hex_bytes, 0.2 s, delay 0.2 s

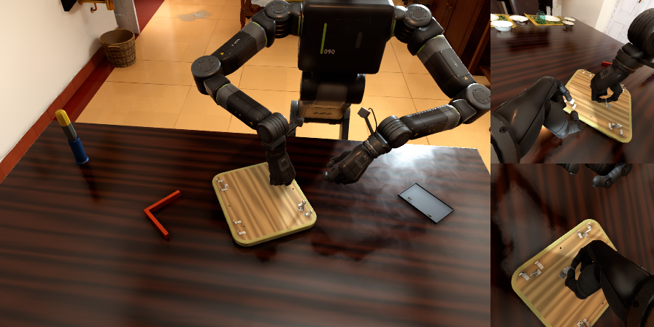R 96 861 855, -24 87 44, 57 49 -66, 0, tips 19 39 107, 19 50 107, 7 45 63, -10 43 56, -22 42 51. L 235 789 809, -60 71 37, 46 -7 89, 13, tips 18 -27 106, 17 -67 108, 6 -43 74, -10 -41 66, -21 -39 59. Base. Camera 943, -1 68 73, 100 1 0

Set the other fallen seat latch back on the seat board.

7A08107FA81685A9CEFFF8008008008008008008008008008008008008008008007E67CB821803772820DD2800800800800800800800800800800800800800800800800800800
